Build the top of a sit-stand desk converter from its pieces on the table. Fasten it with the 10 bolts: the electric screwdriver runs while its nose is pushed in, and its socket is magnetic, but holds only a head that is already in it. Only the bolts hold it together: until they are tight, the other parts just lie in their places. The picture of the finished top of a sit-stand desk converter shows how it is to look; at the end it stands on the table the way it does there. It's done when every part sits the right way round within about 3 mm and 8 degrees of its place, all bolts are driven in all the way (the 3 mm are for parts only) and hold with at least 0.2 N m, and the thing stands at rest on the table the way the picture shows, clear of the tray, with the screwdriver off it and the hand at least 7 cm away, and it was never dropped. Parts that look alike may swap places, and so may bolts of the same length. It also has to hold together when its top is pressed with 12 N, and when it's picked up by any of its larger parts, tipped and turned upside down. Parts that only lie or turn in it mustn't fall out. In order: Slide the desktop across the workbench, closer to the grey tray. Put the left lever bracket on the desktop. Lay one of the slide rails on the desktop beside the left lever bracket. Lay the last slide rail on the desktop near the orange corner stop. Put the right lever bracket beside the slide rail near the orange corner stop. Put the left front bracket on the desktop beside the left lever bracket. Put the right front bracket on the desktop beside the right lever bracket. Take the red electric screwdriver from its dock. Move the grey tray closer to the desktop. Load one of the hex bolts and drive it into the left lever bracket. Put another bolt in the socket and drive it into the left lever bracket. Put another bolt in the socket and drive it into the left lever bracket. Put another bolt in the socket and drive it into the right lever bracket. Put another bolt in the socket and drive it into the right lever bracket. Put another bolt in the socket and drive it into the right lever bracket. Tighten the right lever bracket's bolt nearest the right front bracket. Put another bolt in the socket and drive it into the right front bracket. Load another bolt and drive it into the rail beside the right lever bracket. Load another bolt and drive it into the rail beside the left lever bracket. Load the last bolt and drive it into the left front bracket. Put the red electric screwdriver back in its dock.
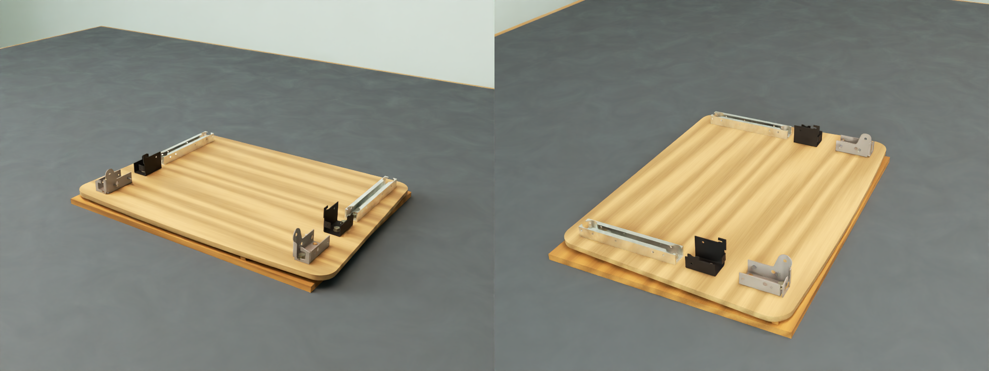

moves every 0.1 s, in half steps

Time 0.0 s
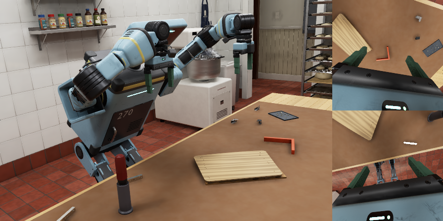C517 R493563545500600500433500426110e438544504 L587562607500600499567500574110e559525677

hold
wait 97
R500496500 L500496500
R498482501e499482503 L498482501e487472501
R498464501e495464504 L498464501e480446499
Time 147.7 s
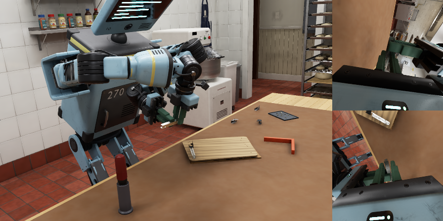C517 R506590526480594527561534428018e442532494 L501589520560534428521406473013e529535589

hold
R500496500
R501492497
R506482493
R509470490e505480509
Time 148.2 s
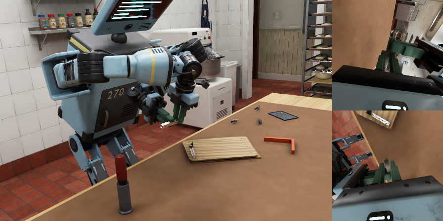C517 R507588525480594527561534428018e442531495 L501589520560534428521406473013e529535589

R508462486498500501503
R502464482497500499500 L503502501
R491482476497500497510 L514510508504496505500
R476494466494500496500 L530512516506490510500
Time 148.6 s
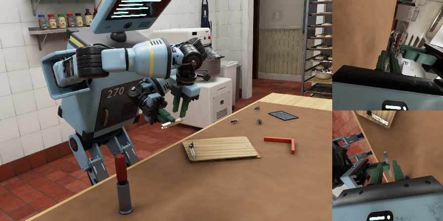C517 R507581521481595526561532428031e441527495 L502590521561535429522407473013e530534590

R461518459492500495515 L546520525509484518500
R449536451490500491500e436504467 L565528535514478525500
R442546445488500492517 L577532543517472528500
R440548444488500492500 L582534546518470530500
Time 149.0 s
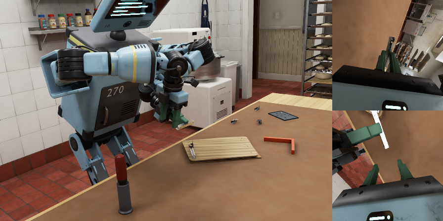C517 R496587510486597518563523425060e428528488 L515595528564552443543415469013e540537598

R437554443488500492518 L583538549518468530500
R439548442488500490500e422514476 L581532550519468527500e549514550
R440548444488500492518 L576532548516470526500
R437546443488500492500 L574532549515470527500
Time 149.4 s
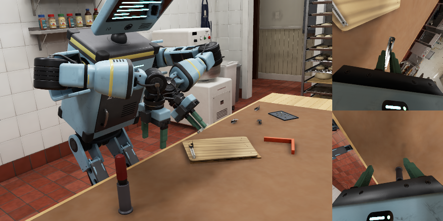C517 R484599499492599511564513424084e411533483 L531603538561570464564429471013e551541610

R445538446488500490514 L576532546513472529500e538512560
R446546454489500494500 L574548547511476534500
R456534463492500495504 L573546545508480538500
R472520477 L570544544506482538500
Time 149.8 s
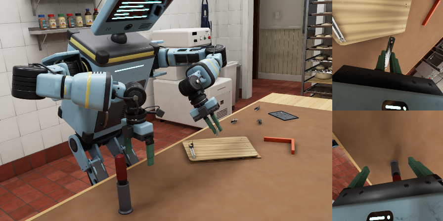C517 R471608487499600501564502423110e396537481 L549612549545588484586453481013e560546625

R484512487497500499500 L570544544506480538500e523522564
R495506493 L568546542506480538500
L567546541507482536500
L567546541509482535500
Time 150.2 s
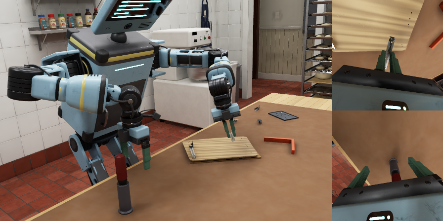C517 R469610485500600500564500423110e394538481 L565622559519598494598481493013e563552637

L562540534508484531500
L552540525507486523500
L543538518505492513500
L531530509502496506500
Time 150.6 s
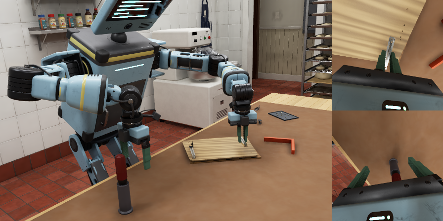C517 R469610485500600500564500423110e394538481 L577631565501600500600499503013e563558638

L521522505
L513514501
L506508500
L502502499
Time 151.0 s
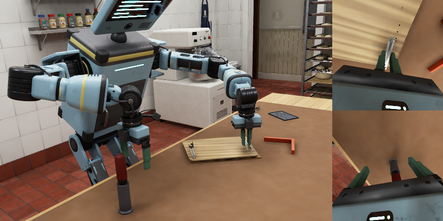C517 R469610485500600500564500423110e394538481 L580634565500600500600500503013e563560637

hold
hold
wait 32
L504504499
L506508500
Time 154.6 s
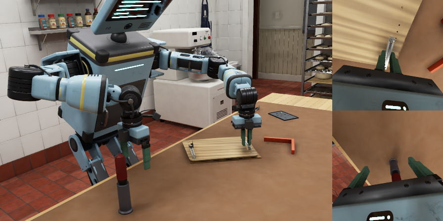C517 R469610485500600500564500423110e394538481 L581635565500600500600500503013e563560637

L506508500
L508508499
L508508499
L506506500
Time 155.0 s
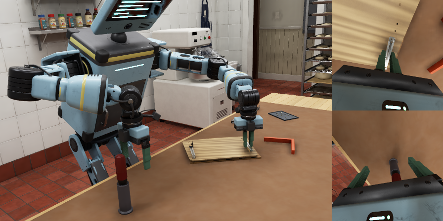C517 R469610485500600500564500423110e394538481 L582637565500600500600500503013e562561636

L507506502
L509506501
L506506500
L502506499
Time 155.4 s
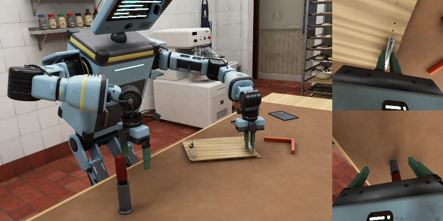C517 R469610485500600500564500423110e394538481 L584638565500600500600500503013e562562636

L500506500
L500506500
L500506500e502496499
L500500500
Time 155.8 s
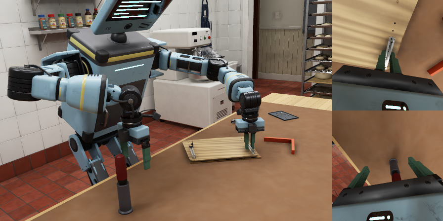C517 R469610485500600500564500423110e394538481 L584639565500600500600500503013e562562635

hold
hold
hold
hold
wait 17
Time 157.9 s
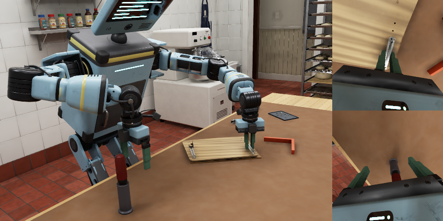C517 R469610485500600500564500423110e394538481 L584639565500600500600500503013e562562635

L498502501500502500500
hold
L498504501
L499504498
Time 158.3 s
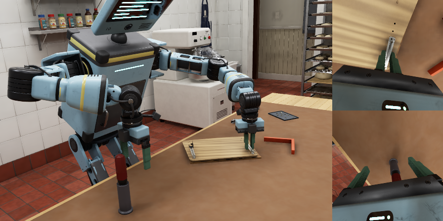C517 R469610485500600500564500423110e394538481 L584639565500600500600500503013e562562636

L501504497
L500504500
hold
hold
L497504499
hold
hold
L499504498
hold
L499502498
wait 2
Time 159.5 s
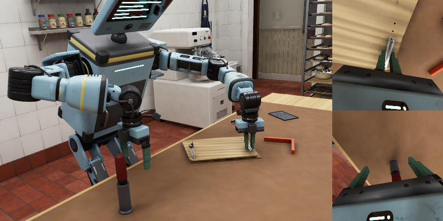C517 R469610485500600500564500423110e394538481 L584639565500600500600500503013e562562636

hold
hold
L499502498500500500515
L499502498500500500510
hold
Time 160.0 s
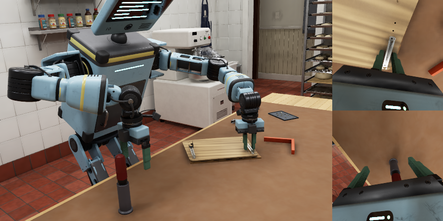C517 R469610485500600500564500423110e394538481 L584640565500600500600500503023e562562635

hold
L500498500
L501496502
L500492500
L502486499
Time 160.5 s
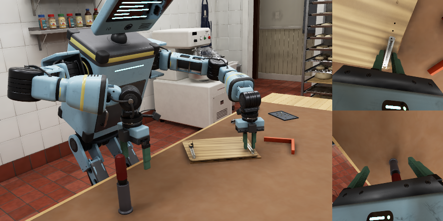C517 R469610485500600500564500423110e394538481 L584638565500600500600500503023e562562636

L500482500
L500482500
L501484502
L501488502
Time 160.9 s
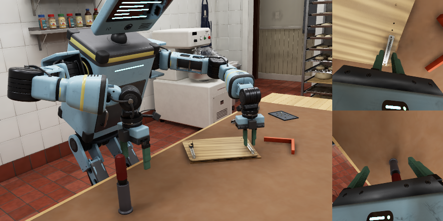C517 R469610485500600500564500423110e394538481 L584635565500600500600500503023e563560636

hold
L500498500
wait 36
L499494503
L500486506500500500505
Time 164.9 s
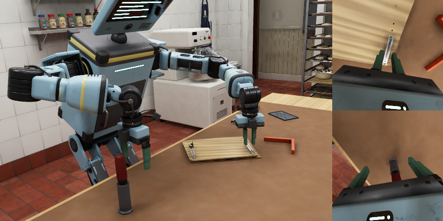C517 R469610485500600500564500423110e394538481 L584634566500600500600500503023e563560637

L509482518
L516482537501500502511
L524486557
L532488571500500500509
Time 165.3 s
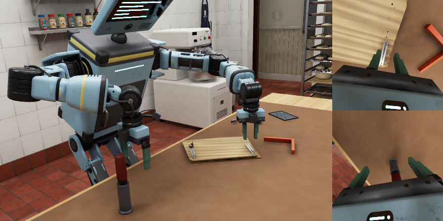C517 R469610485500600500564500423110e394538481 L587630573500600500600500503036e565558645

L535492581
L535496585498500501509
L536498587
L536496589500500500509e496490568
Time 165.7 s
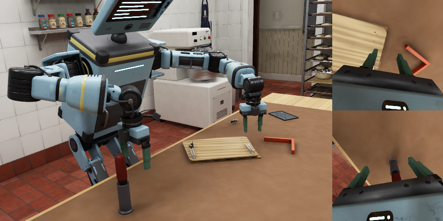C517 R469610485500600500564500423110e394538481 L595629592500600499600500503054e566557661

L536498587
L533498586500500500510
L534500588
L537494584500500500509
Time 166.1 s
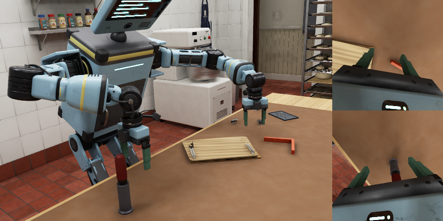C517 R469610485500600500564501423110e394537481 L603628611500600499600500503073e564555676

L535496585
L536496587502500499509
L538494588e489488543
L537494586500500500510
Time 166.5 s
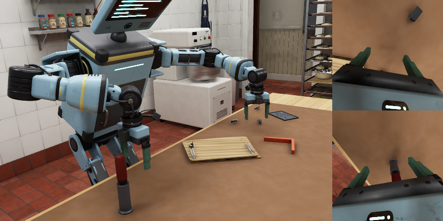C517 R469610485500600500564500423110e394538481 L611627631500600500600500502091e561554686

L537494584
L535496581500500500506
L531500574
L524500562500500500503
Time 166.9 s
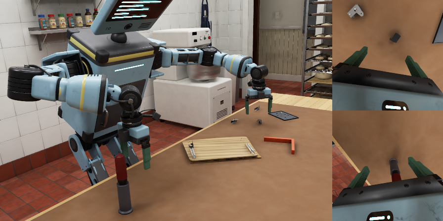C517 R469609485500600500564500423110e394538481 L618626647500600500600500502107e558553693

L517498545
L508498527
L502500512
L501500504
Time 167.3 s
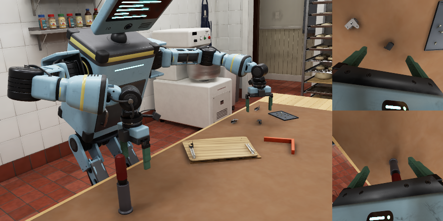C517 R469610485500600500564500423110e394538481 L621626656500600500600500502110e557553695

hold
hold
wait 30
L500500500500500500497
L500502500500506500500
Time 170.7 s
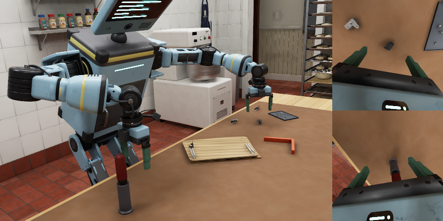C517 R469610485500600500564500423110e394538481 L621626656500600500600500502109e557553695

L500502500500516500492
L502504499500534500500
L502506499500550500489
L503508501500566500500e502496495
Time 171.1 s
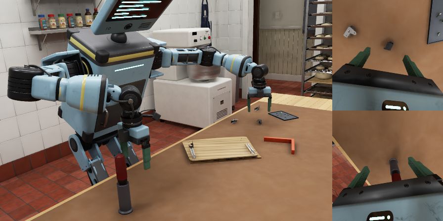C517 R469610485500600500564500423110e394538481 L621627656500600500598500478088e557554695

L504510500500578500489
L504510500500582500500
L500512500500584500488
L502508499500584500500
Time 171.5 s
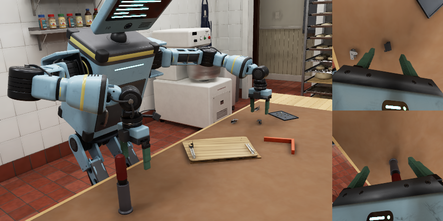C517 R469610485500600500564500423110e394538481 L622629656500600500567500426065e558554693

L503510501500584500489
L504510500499584498500
L503512501499584498492e503498497
L503514501500574500500
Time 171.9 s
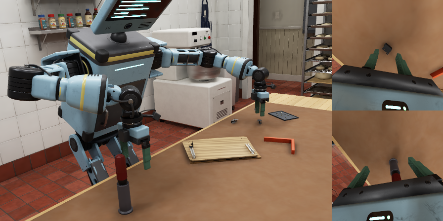C517 R469610485500600500564500423110e394538481 L623631656500600500516500401048e558555693

L504516500500564500497
L502520499500546500500
L502522499500530500500
L500518500500516500500
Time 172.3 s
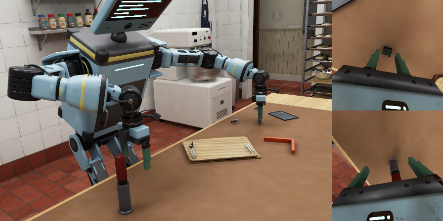C517 R469610485500600500564500423110e394538481 L623636656500600501471501404043e559557691

L500512500
L500508500
hold
hold
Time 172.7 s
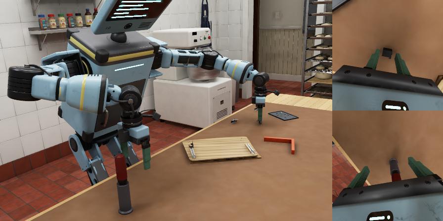C517 R469610485500600500564500423110e394538481 L623638656500600500469501405043e559557690

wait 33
L500504500
L500510500
L500516500
L500518500
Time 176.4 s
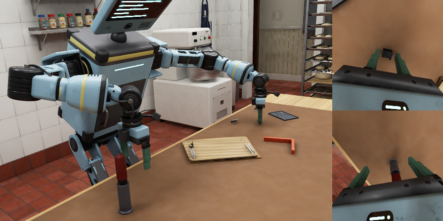C517 R469610485500600500564500423110e394538481 L623639656500600500470500405043e559558690

L500520500
L500518500
L500512500
L500506500
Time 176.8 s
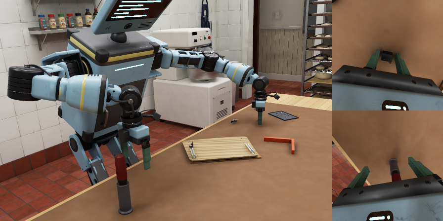C517 R469610485500600500564500423110e394538481 L623643656500600500469500405043e559560688

hold
hold
L500500500500500500460
L500500500500500500460
L500500500500500500460
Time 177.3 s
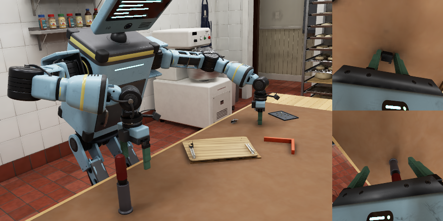C517 R469610485500600500564500423110e394538481 L623643656500600500469500405029e559560688

L498500501500500500471
hold
L501500502
hold
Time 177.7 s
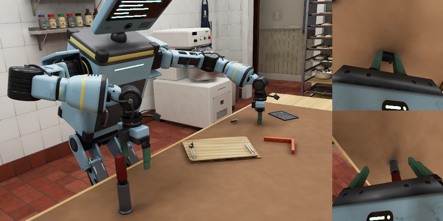C517 R469610485500600500564500423110e394538481 L623643656500600500469500405028e559560689

hold
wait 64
R503498503 L500496500
R507496508502502499494 L500490500
R515492518506506498500 L500478500
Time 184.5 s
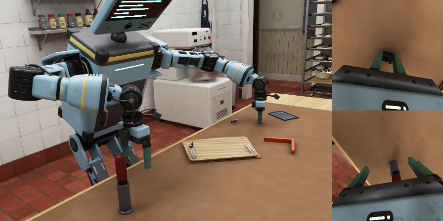C517 R470609486500600501564501423106e395537481 L623642656500600500469500405028e559559689

R525488527507510497491 L499466498
R535482536509514496500 L493456492498496501500
R544478543511516496493 L484454480494490502500
R549476550513518495500 L473456468490484502500
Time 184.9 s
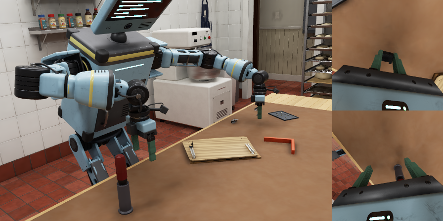C517 R477605494503600508556505417090e400537481 L621634654500600499473499404028e558556693

R553476555515520494492e537490503 L456462453485478501500
R553474555515520494500 L445468442482472503500
R551472553515518494493 L442472432481468505500
R548472552516518496500 L439474429479468508500e491486521
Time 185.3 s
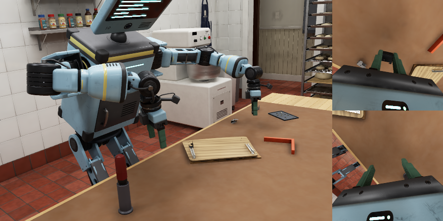C517 R489600506509598518543513411075e409535482 L610626642500599486493486401028e555553699

R550470552516518496493e537490507 L436474428479468508500
R552470553518518495500 L437472430480468510500e491492516
R553470555518518497492e540490510 L437470430481468512500
R549478554517518500500 L436474433480468514500e494502511
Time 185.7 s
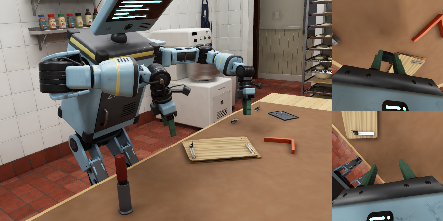C517 R499594516513595528532522408061e418534484 L598621628499596473516474405028e553550703

R552464553516518498493e539488513 L440466427479468512500
R548476557517518500500 L436474428480470514500
R553466555516518498493 L440464427480470514500
R551476555520518501500 L437472430481470518500
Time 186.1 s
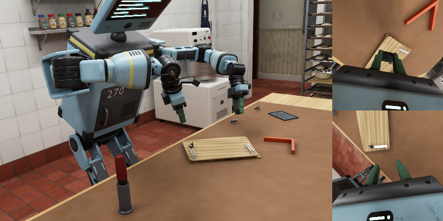C517 R512587530519590538518535408046e427533487 L582613610498590456543462419028e553550703

R553472555519518499492e541496518 L438466427479470519500
R552472553517516500500 L438468427479472519500e508508486
R552472553518516502494e542496520 L439472429481474518500
R550480552518516502500 L438476434482474520500
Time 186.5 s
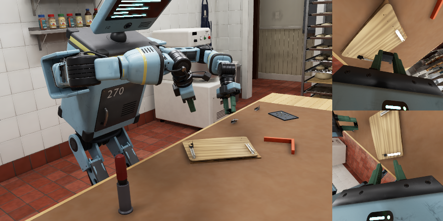C517 R523581542523585548505548413032e437533491 L568607594497582443565459436028e555552700

R547474549515514501497 L439466431480472521500e514498475
R536488544513512501500 L436470433481474522500
R530502538511508500500 L437472432481476524500
R525514531508506499500 L437472432480476527500
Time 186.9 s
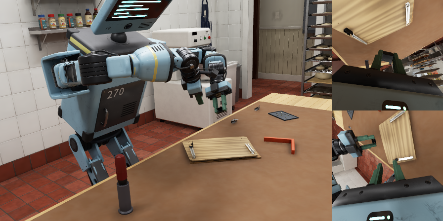C517 R532578552527580554497557418029e444533495 L554600579496572431582463457028e558552693

R520522524 L437468430480476525500
R514524518 L439472436481480524500
R508522516 L445476442483482524500
R505516509500500500500e508500505 L460482458488486518500
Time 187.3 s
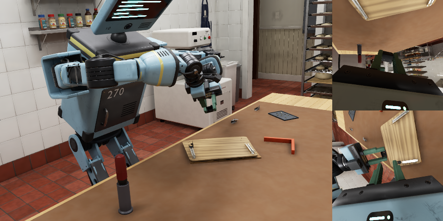C517 R535582556528579555496558419029e448536498 L541593565496561421594475475028e562557682

R502512506 L475486473492492512500e507508474
R501506504 L486492486496496506500
hold
hold
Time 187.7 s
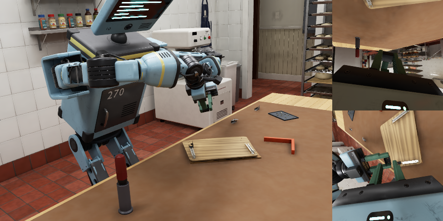C517 R536584557528579555496558419029e448536498 L537591561496558418596479480028e563559679

hold
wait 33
R501500502
R501502504
R500508506
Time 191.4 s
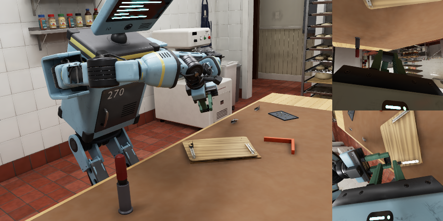C517 R536584557528579555496558419029e449536498 L537592561496558418596479480028e563558679

R501514508500502500500
R502516510
R504516511
R507518512
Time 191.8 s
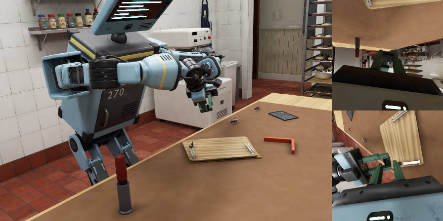C517 R536588560529579555496558419029e450538499 L537592561496558418596479480028e563559679

R507518512
R507516512
R506514510
R505510507
